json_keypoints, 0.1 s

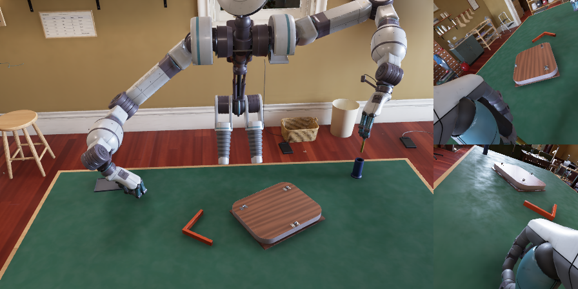R 574 -498 780, -20 2 -98, 37 93 -5, 0, tips 24 50 133, 28 65 135, 9 54 84. L 463 505 998, 3 -2 -100, -83 56 -4, 23, tips 21 -38 153, 33 -81 154, 9 -81 154. Base. Camera 1793 -144 1795, -85 0 -53, 2 100 -3
{"right": {"points": [598.5, -500.6, 897.2, 570.5, -507.2, 780.3, 577.8, -488.6, 779.2], "thumb": [24.4, 49.7, 133.0], "index": [28.4, 65.3, 135.2], "middle": [8.8, 54.4, 83.5]}, "left": {"points": [458.5, 507.3, 1117.8, 444.8, 516.6, 997.0, 480.5, 492.5, 998.8], "thumb": [21.5, -37.8, 152.8], "index": [33.4, -81.4, 154.3], "middle": [9.3, -81.4, 154.2]}, "base": [0.0, 0.0, 0.000]}

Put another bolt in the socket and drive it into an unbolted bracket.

{"right": {"points": [597.3, -470.8, 924.9, 575.9, -489.4, 807.9, 583.8, -471.2, 805.3], "thumb": [24.2, 51.8, 131.8], "index": [28.7, 62.7, 134.0], "middle": [8.8, 54.4, 83.4]}, "left": {"points": [462.6, 492.6, 1125.8, 455.2, 497.9, 1005.3, 478.2, 481.7, 1006.4], "thumb": [24.1, -64.3, 143.4], "index": [32.0, -67.6, 150.3], "middle": [8.2, -69.5, 150.0]}}
